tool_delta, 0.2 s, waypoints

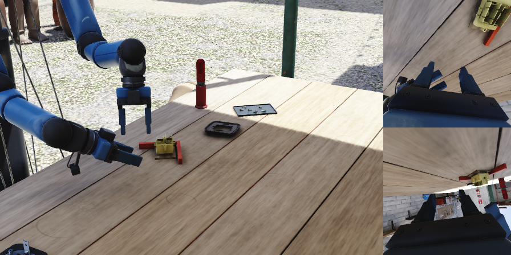R -176 644 1316, 77 50 39, -46 0 89, 56. L -172 606 1409, 2 96 -28, 100 0 6, 61. Base. Camera 740, -1 39 92, 100 2 0

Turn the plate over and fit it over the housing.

R498501502500500500500 L502502499500500500500 B499483500
